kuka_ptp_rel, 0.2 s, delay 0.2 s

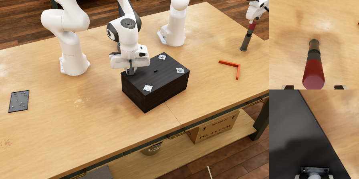R joints -32 -15 72 156 31 31 33, 387 -130 154, 1 3 -100, -34 -94 -3, 20. L joints -56 -4 4 140 0 44 -38, 348 736 227, 0 1 -100, 25 -97 -1, 56. Camera 1279 -528 998, -64 30 -71, 43 91 0

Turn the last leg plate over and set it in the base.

R: PTP_REL {A1 0.03, A2 -0.06, A3 -0.05, A4 -0.02, A5 0.03, A6 0.06, A7 -0.05}
R: GRIP(34.6)
